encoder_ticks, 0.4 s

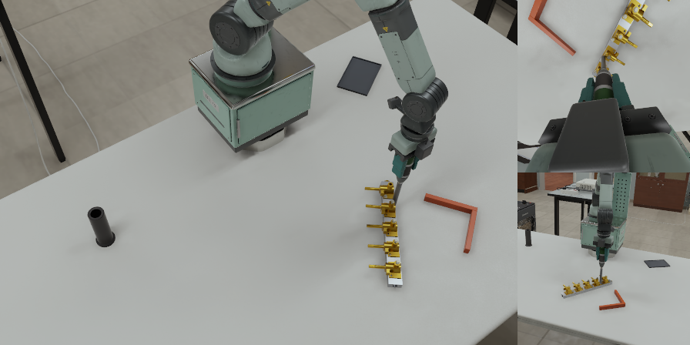R joints -21 38 -1 108 2 34 18, 441 127 176, 0 0 -100, 0 -100 0, 32. Camera 962 -648 1276, -50 35 -79, 57 82 0
1812,2478,2031,3275,2068,2439,2254,32

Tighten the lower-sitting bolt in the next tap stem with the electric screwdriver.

1812,2484,2031,3278,2068,2433,2254,22
